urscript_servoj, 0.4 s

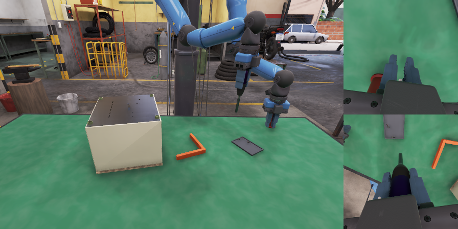R joints -36 37 70 0 -107 0, 535 117 273, 0 0 -100, 59 -81 0, 31. L joints 12 16 66 0 -82 -31, 517 312 64, 1 1 -100, -32 -95 -1, 16. Torso joints 802. Base. Camera 1197 -238 492, -88 9 -46, 10 100 1
servoj([-0.6316, 0.6482, 1.2194, -0.0037, -1.8671, 0.0056]) # right
rq_move(170) # right
servoj([0.2115, 0.2830, 1.1500, -0.0024, -1.4317, -0.5358]) # left
rq_move(213) # left
set_torso([0.802])
set_base([0.000, 0.000, 0.0000])

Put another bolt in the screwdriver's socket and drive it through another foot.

servoj([-0.6304, 0.6470, 1.2241, -0.0026, -1.8701, 0.0048]) # right
rq_move(197) # right
servoj([0.2103, 0.2824, 1.1513, -0.0029, -1.4324, -0.5344]) # left
set_base([0.001, 0.000, -0.1449])
